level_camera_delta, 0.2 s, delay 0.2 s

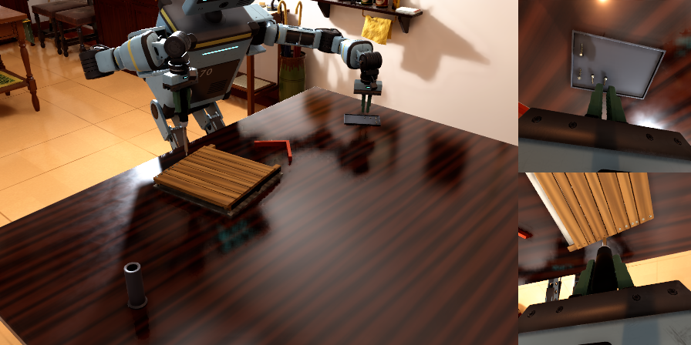R -255 685 1625, 0 100 -1, -68 0 -74, 29. L 443 880 2053, 0 100 0, -98 0 18, 8. Base. Camera 920, 0 50 87, 100 0 0

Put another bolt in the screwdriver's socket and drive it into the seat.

R500499501500500500471 L500508501500499500501 B500500500
